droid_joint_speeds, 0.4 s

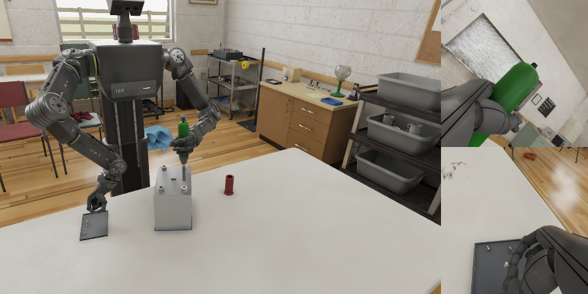R joints 76 29 -140 101 57 -69 -118, 383 -254 58, 53 -10 -84, -67 -66 -34, 0, tips 15 33 89, 18 43 91, 6 38 53, -9 36 47, -18 35 43. L joints 24 28 -47 103 91 10 26, 541 -14 377, 24 -97 11, -94 -26 -24, 0, tips 14 -45 102, 17 -65 105, 4 -39 104, -10 -50 102, -23 -51 91. Torso joints 857. Base. Camera 1340 -369 791, -74 51 -44, 54 84 5

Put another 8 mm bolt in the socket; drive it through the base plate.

[-0.02, 0.05, -0.12, 0.24, -0.87, -0.22, 0.19, 1.00, 0.000, 0.000, 0.000, 0.000, 0.000, 0.000, 0.000, 0.000, 0.000, 0.000, 0.000, 0.000, 0.000, 0.000, 0.000, 0.00, 0.00, -0.01, 0.00, -0.03, 0.00, 0.03, 1.00, 0.000, 0.000, 0.000, 0.000, 0.000, 0.000, 0.000, 0.000, 0.000, 0.000, 0.000, 0.000, 0.000, 0.000, 0.000, 0.002, 0.000, 0.000, 0.000]
